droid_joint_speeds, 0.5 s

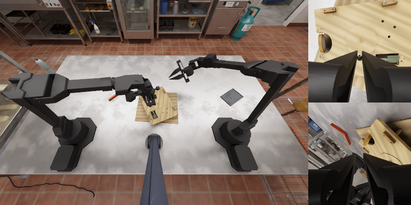R joints 27 20 101 69 62 18, 399 -110 894, -15 85 -51, -55 -50 -67, 11. L joints 72 16 88 -8 58 0, 234 4 900, 21 -27 -94, -95 -27 -14, 6. Head 0 60. Camera -93 0 1412, 50 0 -87, 0 -100 0

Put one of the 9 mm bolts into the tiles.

[-0.17, -0.10, 0.10, -0.25, -0.02, -0.63, 0.84, 0.24, -0.02, 0.23, 0.21, 0.02, 0.10, 1.00, 0.00, 0.00]
